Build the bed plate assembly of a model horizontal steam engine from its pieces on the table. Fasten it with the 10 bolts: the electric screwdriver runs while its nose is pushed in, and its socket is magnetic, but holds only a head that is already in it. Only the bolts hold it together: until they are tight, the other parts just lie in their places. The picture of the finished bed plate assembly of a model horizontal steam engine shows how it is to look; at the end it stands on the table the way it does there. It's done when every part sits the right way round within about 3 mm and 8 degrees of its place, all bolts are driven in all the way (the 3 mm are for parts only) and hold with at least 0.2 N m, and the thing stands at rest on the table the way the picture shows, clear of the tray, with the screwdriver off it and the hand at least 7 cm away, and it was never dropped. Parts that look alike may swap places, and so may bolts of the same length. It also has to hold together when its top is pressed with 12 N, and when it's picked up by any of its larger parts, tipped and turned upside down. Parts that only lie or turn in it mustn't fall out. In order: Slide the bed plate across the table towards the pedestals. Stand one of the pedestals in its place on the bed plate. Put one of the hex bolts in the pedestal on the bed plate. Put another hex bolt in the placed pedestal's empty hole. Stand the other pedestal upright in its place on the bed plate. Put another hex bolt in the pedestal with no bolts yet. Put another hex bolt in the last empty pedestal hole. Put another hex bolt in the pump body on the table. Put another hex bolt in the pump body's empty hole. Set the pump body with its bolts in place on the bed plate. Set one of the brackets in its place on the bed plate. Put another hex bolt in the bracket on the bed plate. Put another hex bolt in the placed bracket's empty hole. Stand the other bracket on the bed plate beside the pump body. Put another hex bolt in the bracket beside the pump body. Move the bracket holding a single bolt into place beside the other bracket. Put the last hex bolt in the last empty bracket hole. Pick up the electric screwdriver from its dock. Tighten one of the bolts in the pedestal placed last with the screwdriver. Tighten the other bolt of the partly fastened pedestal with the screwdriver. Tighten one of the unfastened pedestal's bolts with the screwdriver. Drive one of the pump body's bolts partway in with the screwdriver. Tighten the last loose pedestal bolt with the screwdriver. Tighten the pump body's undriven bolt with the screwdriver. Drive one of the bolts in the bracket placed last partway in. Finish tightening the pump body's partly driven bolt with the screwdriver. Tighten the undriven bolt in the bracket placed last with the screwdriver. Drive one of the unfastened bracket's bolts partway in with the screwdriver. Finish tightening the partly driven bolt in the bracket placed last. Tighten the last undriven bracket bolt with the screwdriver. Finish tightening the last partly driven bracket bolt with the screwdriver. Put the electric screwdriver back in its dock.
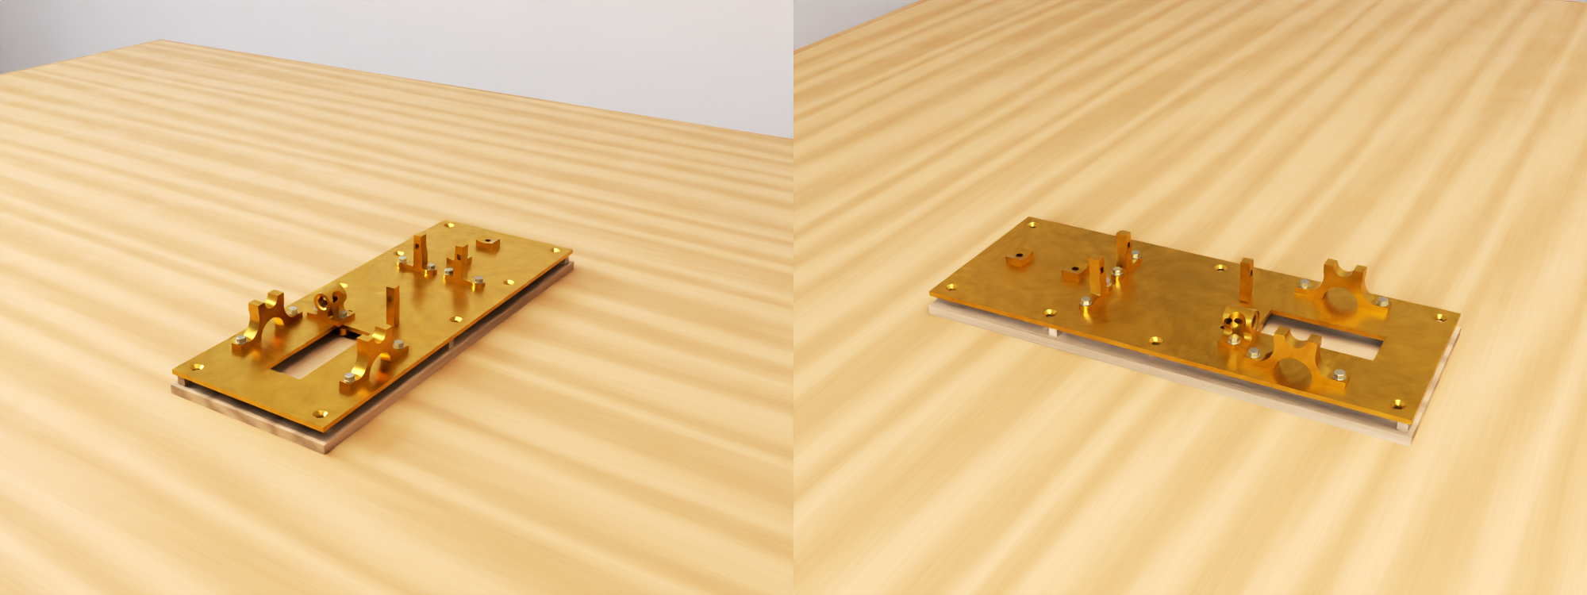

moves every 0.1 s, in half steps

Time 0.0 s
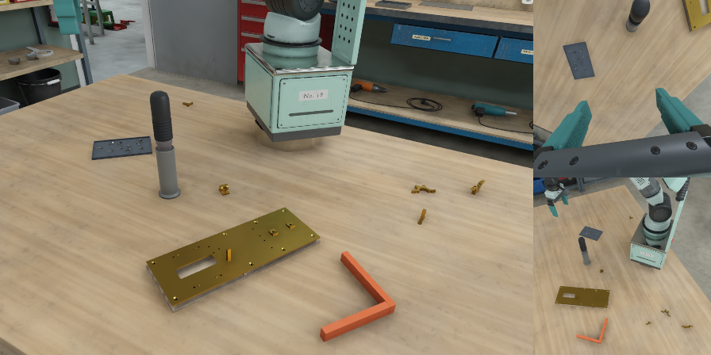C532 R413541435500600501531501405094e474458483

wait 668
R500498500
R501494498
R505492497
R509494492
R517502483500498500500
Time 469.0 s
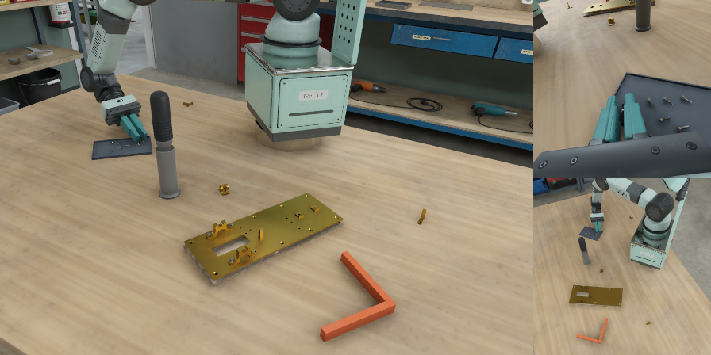C532 R418623490563548439430500428012e425528513

hold
hold
hold
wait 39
R500498500
R500492497
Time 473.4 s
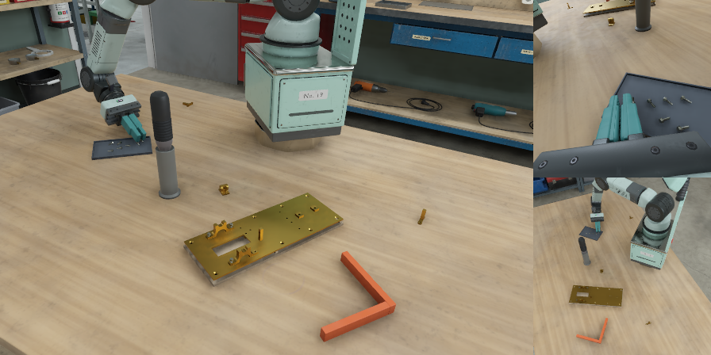C532 R419623490563548439430500428006e425527513

R498482493502498501500
R494470485503494503500
R489462473505488504500
R485456456506482508500
R483452439510476513500
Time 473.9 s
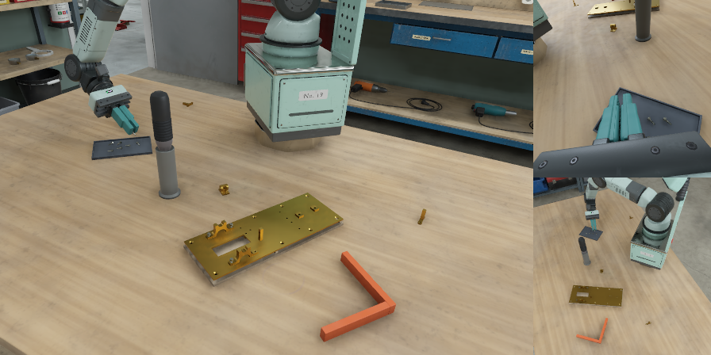C532 R416614483566553448438500421006e426519506

R484454422512470517500
R484460403512464520500
R488472396512460520500
R492482397510460522500
R499494395508460525500
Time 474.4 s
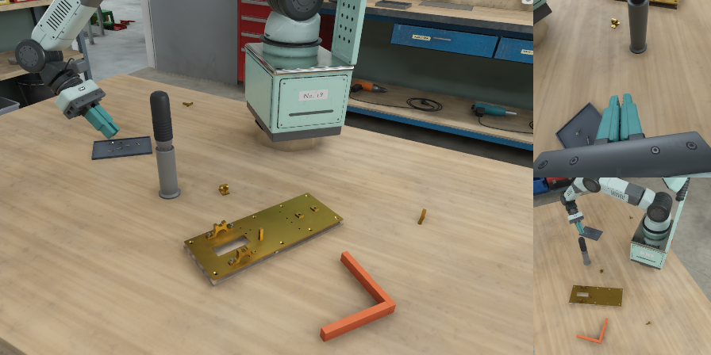C532 R413606457567571478469500405006e433511484

R506502390507460526500
R516504393505460525500
R525502396502460525500e555496413
R533500398501462527500
R543500395499460526500
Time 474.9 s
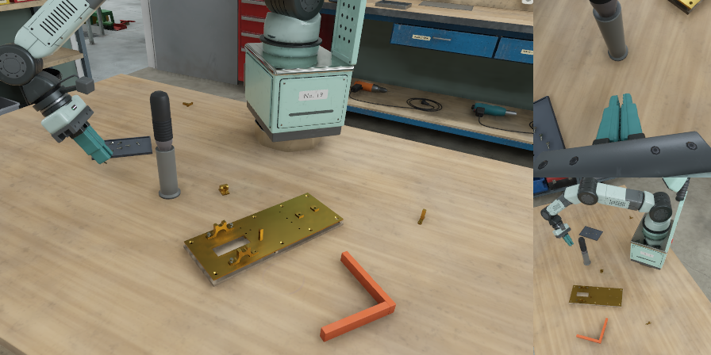C532 R419606428552586503506500400006e447511461

R551500402497460526500
R557498410495460525500
R563496415492462525500
R572498417492460525500
R578500422489460525500
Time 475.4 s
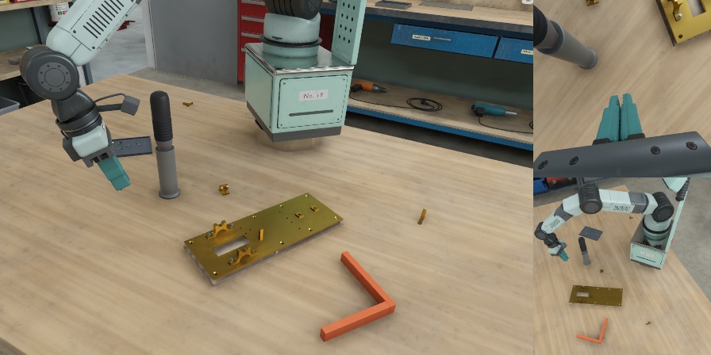C532 R436606405527595513542500409006e466504445

R583500429488460524500
R591500435486460523500
R589502447485460521500
R597500453482460519500
R603498458482460519500
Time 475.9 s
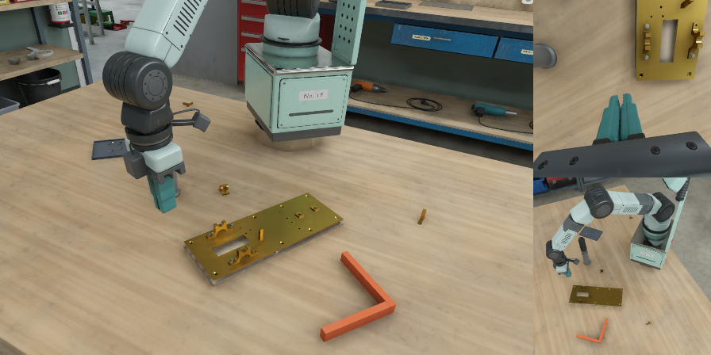C532 R461606389505600504572500431006e487493438

R605496468480460517500
R604500475480460515500
R602508484480460512500
R601516488480462512500
R586522491481468507500
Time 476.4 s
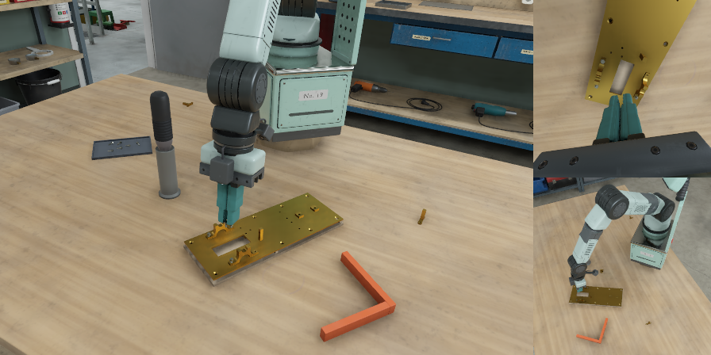C532 R486608384494599486591500459006e505484438

R570528494485474506500
R549536497489482504500
R533538498493488502500
R516534500494494501500
R507526501
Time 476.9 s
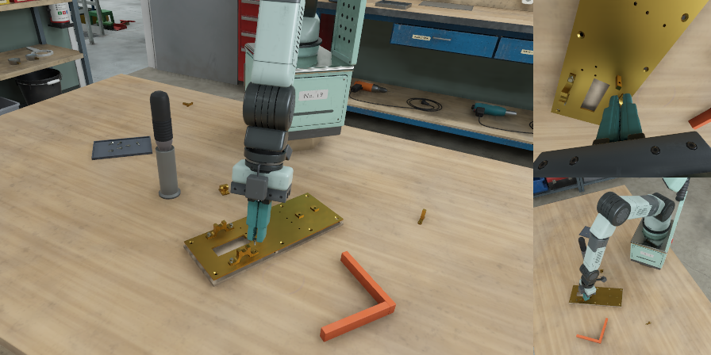C532 R499617383494597476597499474006e510488435

R502520501
R500514500500498500500
R498510499
R500504497500500500500
hold
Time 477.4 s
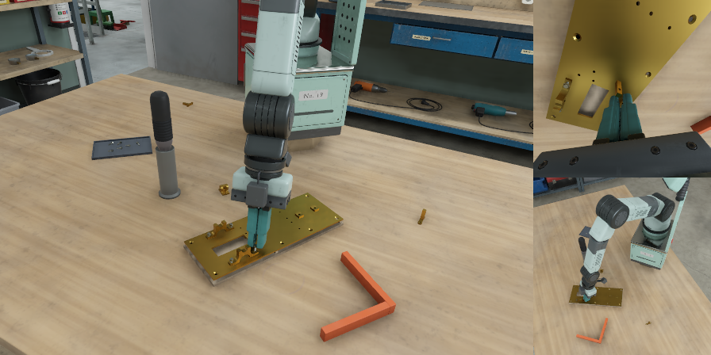C532 R499620383494597475597499475006e509491434

R500500500
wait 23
R500502500
hold
R500504500
R500504500
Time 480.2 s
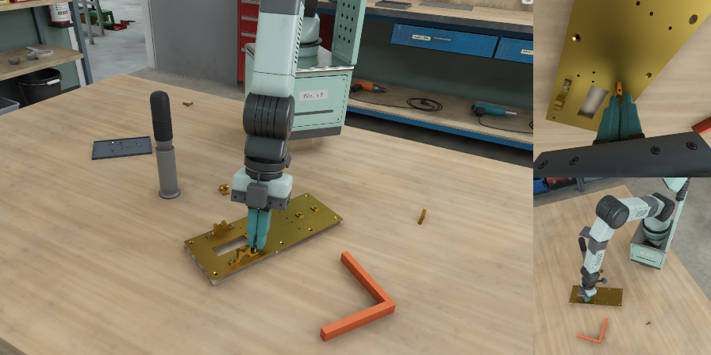C532 R499621383494597475597499474006e509491434

R500506500
R500506500
R500506500
R500506500
R502506501
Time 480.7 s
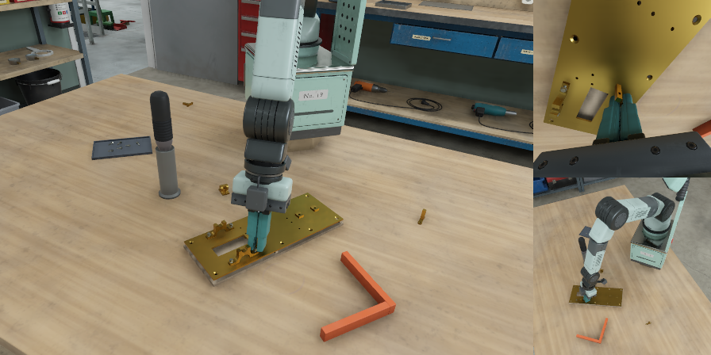C532 R499622383494597475597499474006e509492433

hold
R500504500
R500502500
hold
hold
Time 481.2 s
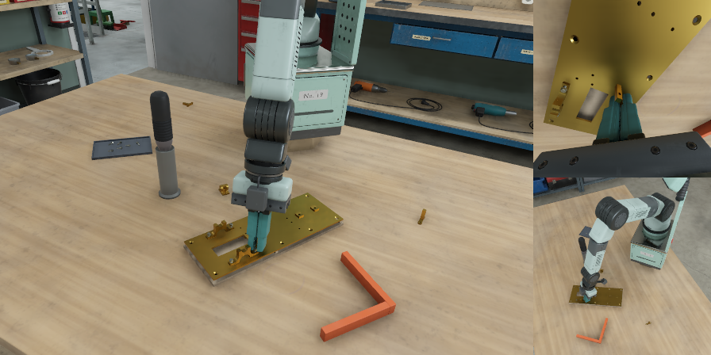C532 R499622383494597475597499474006e509492433

hold
hold
R500502500500500500514
R500502500500500500504
hold
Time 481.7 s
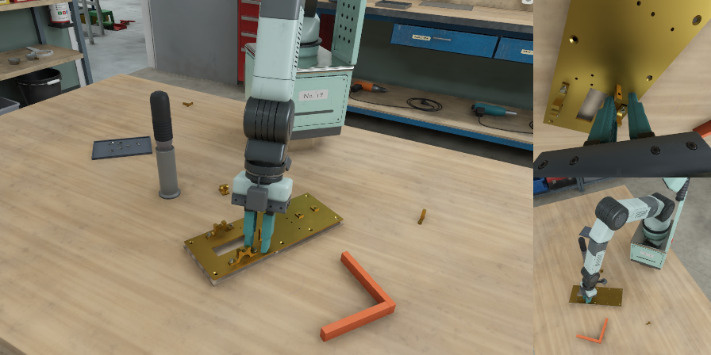C532 R499622383494597475597499474020e509492433

hold
hold
hold
hold
hold
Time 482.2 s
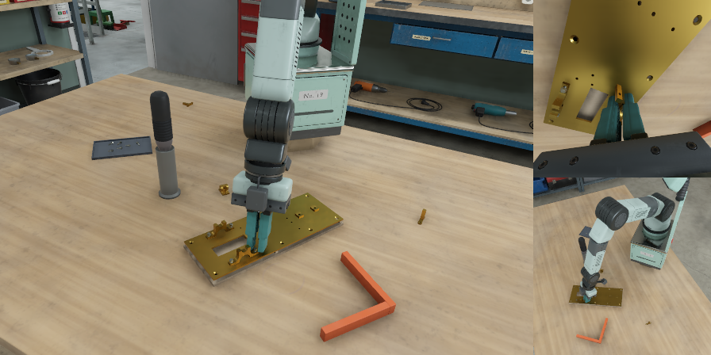C532 R499622383494597475597500474010e509492433

hold
hold
hold
hold
hold
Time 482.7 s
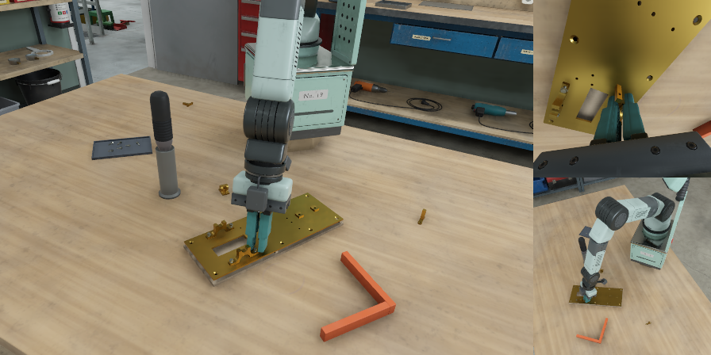C532 R499622383494597475597499474010e509492433

hold
hold
hold
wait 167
R500496503
R501488506500502500500
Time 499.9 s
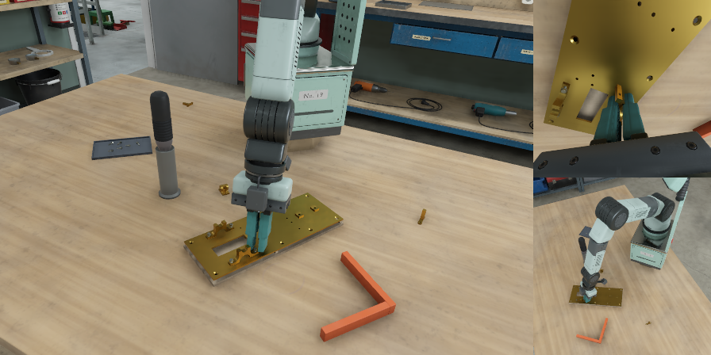C532 R499622383494597475597499474010e509492433

R492476504503506500500
R480464502506512499500
R460456498508522496500
R444452495509532495505
R427454497514544493500
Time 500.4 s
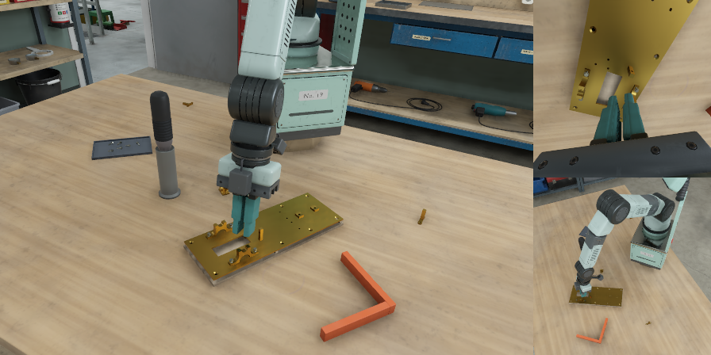C532 R491612384493598482591499459010e508486437

R416460500516552490500
R404470503519556487497
R401484506518560484500
R398496514515562482500
R400502520513562482500
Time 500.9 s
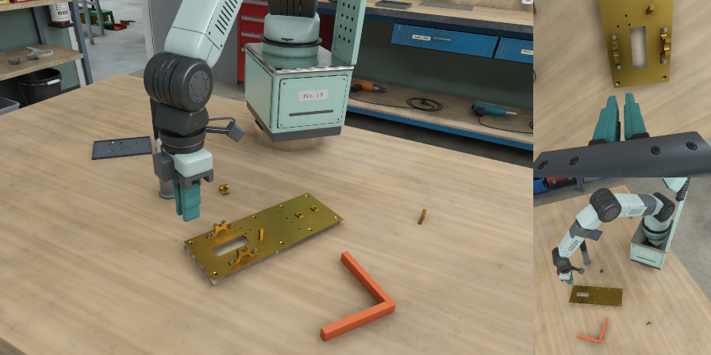C532 R469606384499600499562500422012e496491436

R396504531511562481500
R402502536508560478500
R403500544506562477500
R405500551502562476500
R410498558499562476500
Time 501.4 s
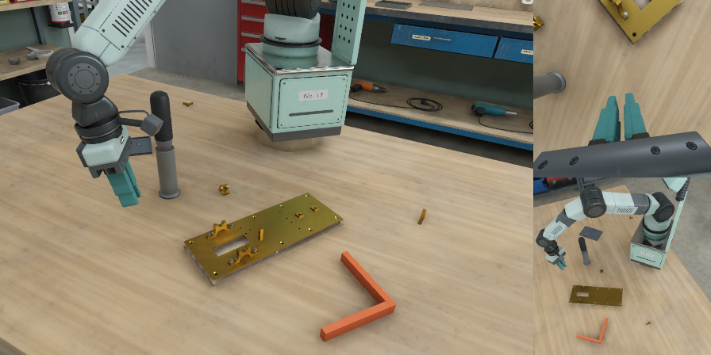C532 R440606395522598501504500400012e473501441

R413496563498562477500
R422496565495562478500
R426500573492562478500
R431504580490562478500e436494564
R436504582487562481500
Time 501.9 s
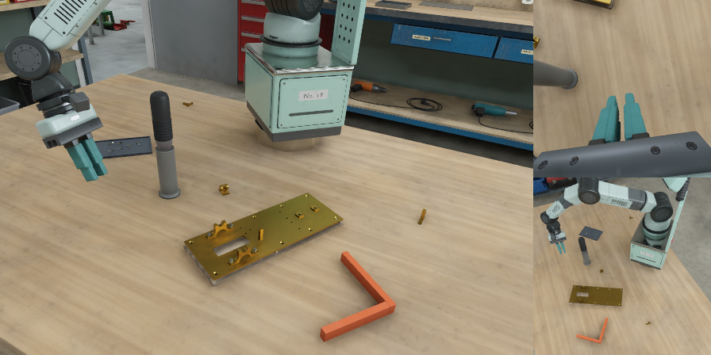C532 R419606414537590478448500414012e454502457

R444504589486562483500
R453504594484562484500
R461502600480562486500
R465496604479562488500
R475496602479560491500
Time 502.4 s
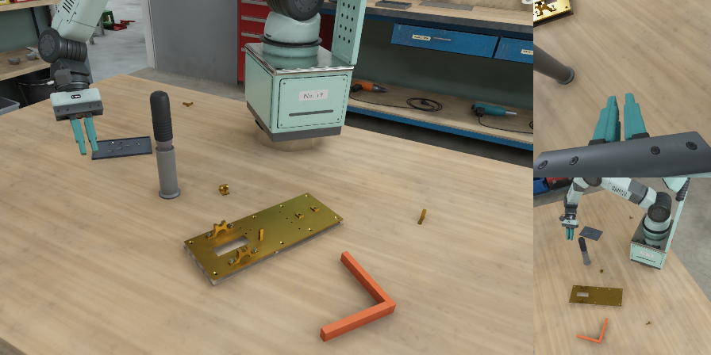C532 R407606437529580448412500452012e440495481

R481500604480560493500e475476599
R485502605477562496500
R488502599477562499500
R493510599477562499500e485502599
R499520598477560502500
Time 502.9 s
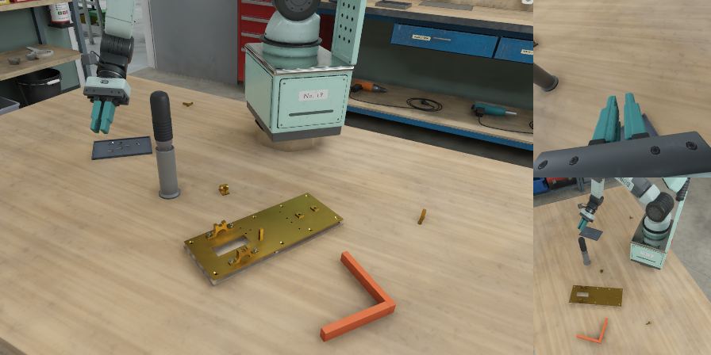C532 R402607466490565424401500513012e435492508

R505530590481554505500
R511534574484546507500
R511540556489536507500
R508544538493524505500
R503534521495514503500
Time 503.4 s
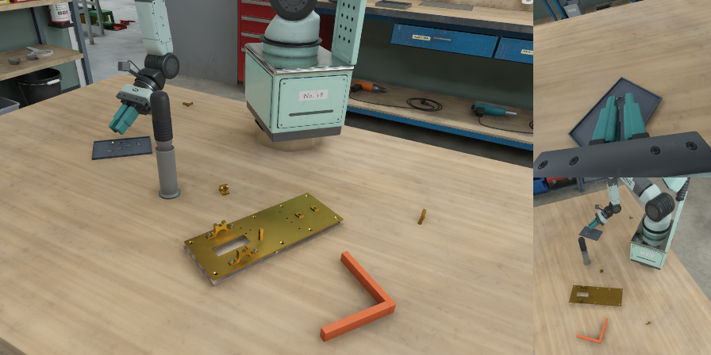C532 R404615484459554426412500548012e430504525

R501516508
hold
hold
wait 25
R500502500
R498510499
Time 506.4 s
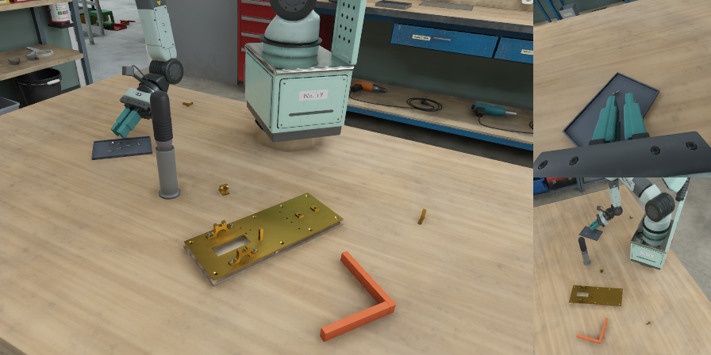C532 R404618485456552427414500552012e429506527

R496518499
R496518499
R498516499
R500510500
R500506500
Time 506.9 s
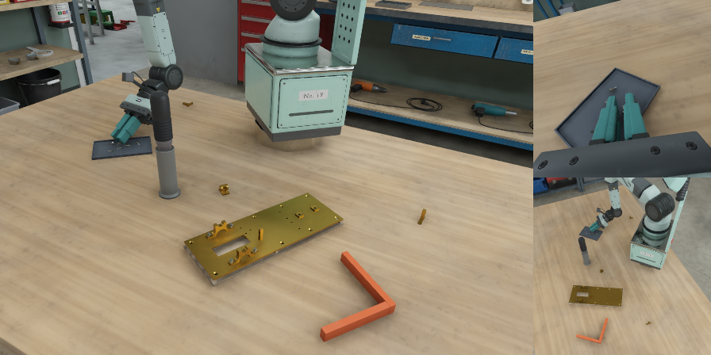C532 R404622485456552427414500552012e428511527

hold
R500502500
hold
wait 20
R500500500500500500488
hold
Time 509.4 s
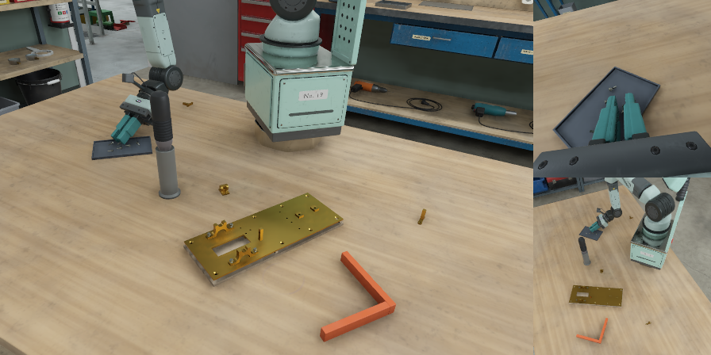C532 R404623485456552427414500552010e428511527

hold
hold
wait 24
R500498500
R500492500
R500482500
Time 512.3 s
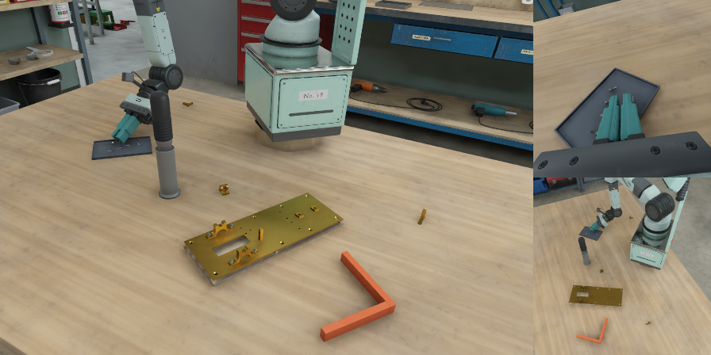C532 R404622485456552427414500552006e428510527

R499470502
R500458500
R507450495501498498500
R516444487504496495500
R528440479509492495500
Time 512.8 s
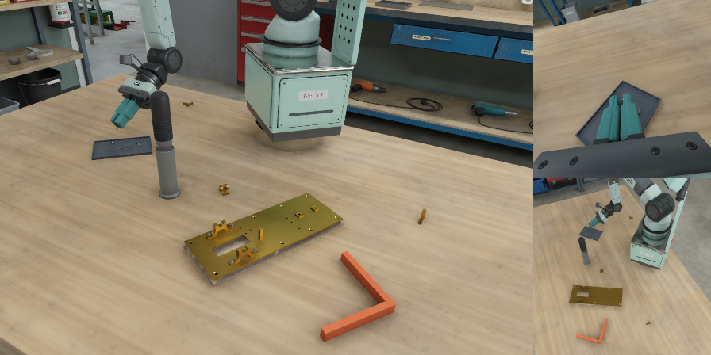C532 R406609484458554427414500550006e432498525

R540436471514488493500
R556442458519482490500
R571450450524478486500
R579460449529476487500
R582468454532476487500
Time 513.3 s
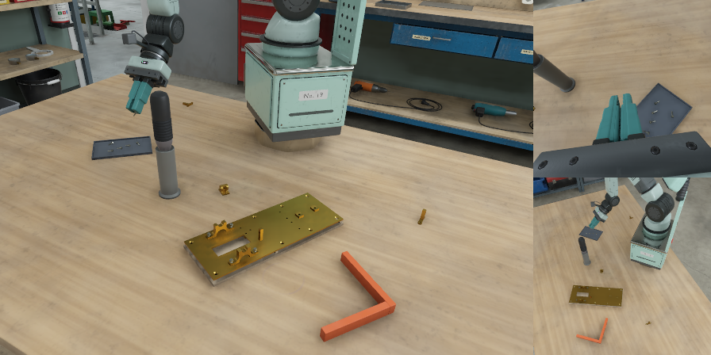C532 R423596472476572435406500534006e446474511

R584482455533474488500
R586492457535474490500
R583496460533476491500
R579496464532476493500
R575498463534474494500e544474466
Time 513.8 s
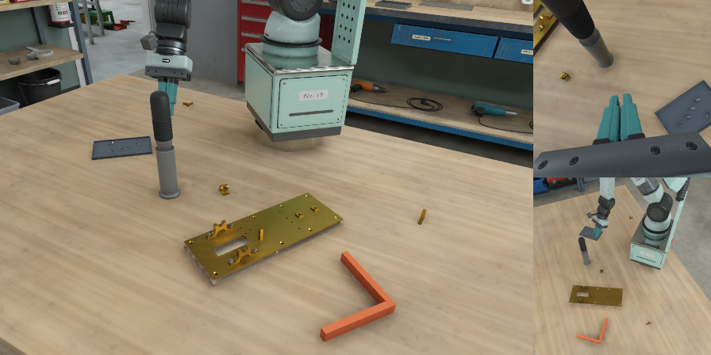C532 R443594462494589455401500514006e461461497

R564500464532474496500
R547502469527480499500
R529502475520486501500e517496473
R526502478516488500500
R525500482516488500500
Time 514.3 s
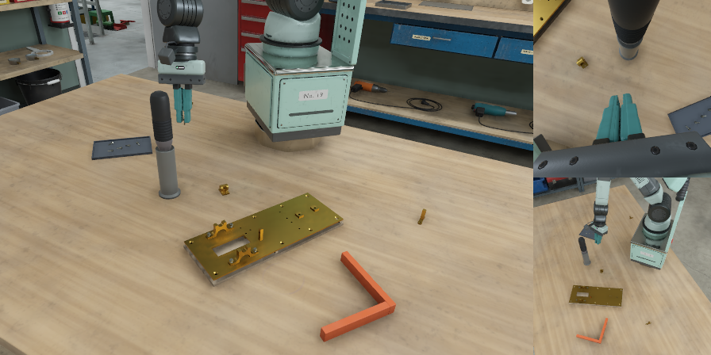C532 R455594455501597475400500496006e469459488

R529500477518488500500
R533502473520486501500
R534502471522486502500
R537502468524484502500
R538502464527480505500
